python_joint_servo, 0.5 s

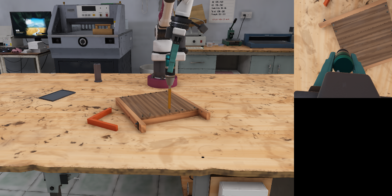R joints -7 41 66 -38 88 75, 495 15 203, 0 -20 -98, -100 0 0, 35. Camera 1349 -32 384, -94 -4 -33, -4 100 -1
arm.servo_j([-0.128, 0.723, 1.147, -0.658, 1.544, 1.303])
arm.gripper.move(0.035)

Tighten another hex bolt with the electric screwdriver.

arm.servo_j([-0.131, 0.734, 1.159, -0.647, 1.515, 1.323])
arm.gripper.move(0.025)
